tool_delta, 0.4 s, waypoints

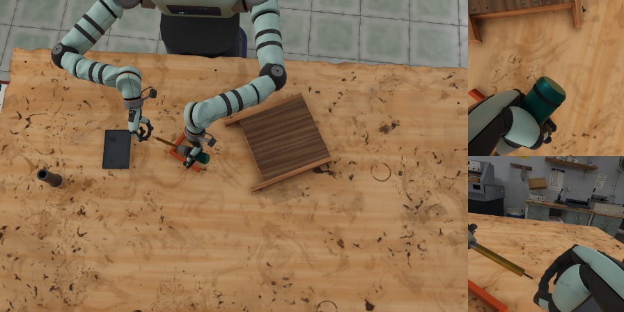R -280 1348 416, 49 80 -33, -49 -5 -87, 0, tips 15 34 90, 16 43 91, 5 36 58. L -144 1319 308, -46 39 -80, -25 -92 -30, 0, tips 10 -43 99, 16 -40 103, 4 -31 96. Base. Camera 1466, 1 97 25, 100 -1 0

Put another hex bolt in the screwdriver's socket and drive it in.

R466506489500500500500t500501500i501499499m500500501 L518502489497491508500t497485492i501509495m501497503 B500501500
